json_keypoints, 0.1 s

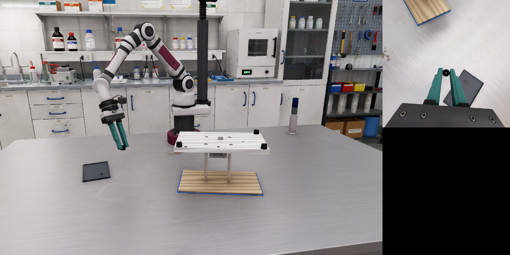R 293 -274 100, 33 28 -90, 67 -74 2, 18. Camera 1274 -168 449, -95 15 -28, 16 99 -1
{"arm": {"points": [252.6, -307.4, 208.1, 280.1, -260.1, 99.7, 305.2, -288.0, 100.4]}}

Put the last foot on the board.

{"arm": {"points": [281.4, -272.6, 227.5, 307.6, -225.1, 120.0, 323.4, -237.4, 120.3]}}
